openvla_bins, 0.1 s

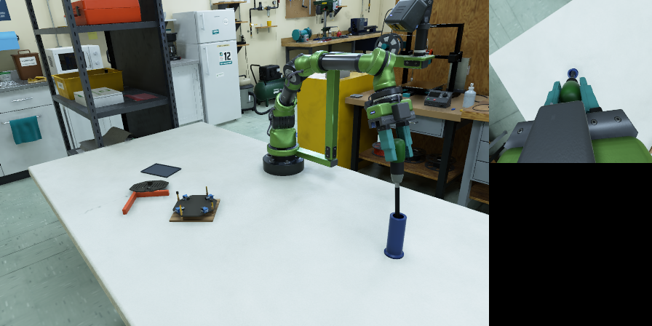R 363 -21 828, 20 98 0, -94 19 -30, 36. Camera 590, -6 -92 -38

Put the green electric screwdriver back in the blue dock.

128 129 127 128 128 128 0
